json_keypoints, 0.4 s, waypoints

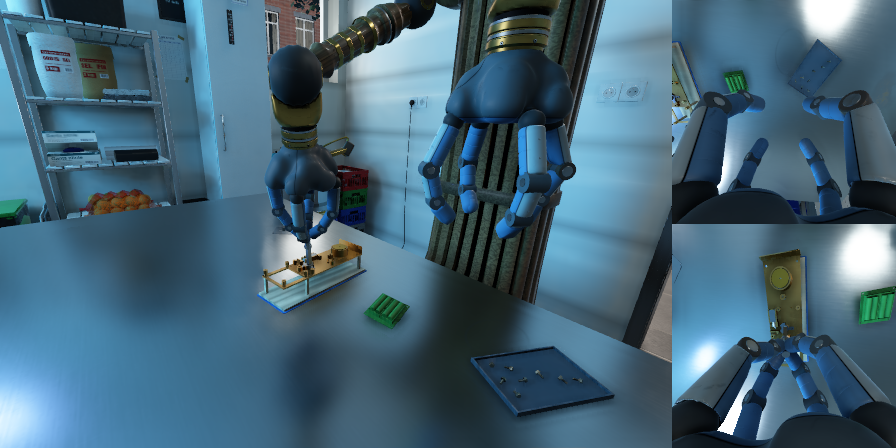R 644 17 137, -18 -22 -96, 63 72 -28, 5, tips 0 -10 179, 13 0 178, 0 14 179, -11 1 178. L 560 328 238, 0 0 -100, -80 60 0, 80, tips 0 50 179, 50 0 179, 0 -50 179, -50 0 179. Base. Camera 945 519 345, -57 -76 -32, -80 60 1
{"right": {"points": [665.2, 43.2, 251.9, 635.9, 7.9, 140.3, 651.4, 25.6, 133.4], "thumb": [0.0, -9.8, 178.6], "index": [13.3, 0.0, 178.0], "middle": [0.3, 14.4, 178.6], "ring": [-10.7, 0.6, 178.1]}, "left": {"points": [560.8, 328.4, 358.3, 520.2, 358.0, 238.5, 600.3, 298.5, 238.2], "thumb": [0.0, 49.7, 178.9], "index": [49.7, 0.2, 178.8], "middle": [0.2, -49.7, 178.8], "ring": [-49.9, -0.2, 178.9]}, "base": [0.0, 0.0, 0.000]}

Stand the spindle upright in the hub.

{"right": {"points": [666.5, 45.8, 248.8, 638.7, 12.1, 136.6, 651.3, 26.5, 130.9], "thumb": [4.0, 12.3, 163.5], "index": [-28.7, 4.0, 141.9], "middle": [2.3, -29.6, 140.6], "ring": [25.4, 3.6, 148.0]}, "left": {"points": [560.8, 328.6, 358.2, 520.2, 358.2, 238.4, 600.3, 298.7, 238.1], "thumb": [0.0, 49.8, 178.9], "index": [49.8, 0.2, 178.7], "middle": [0.2, -49.8, 178.7], "ring": [-50.0, -0.2, 178.8]}, "base": [0.0, -0.1, 0.000]}
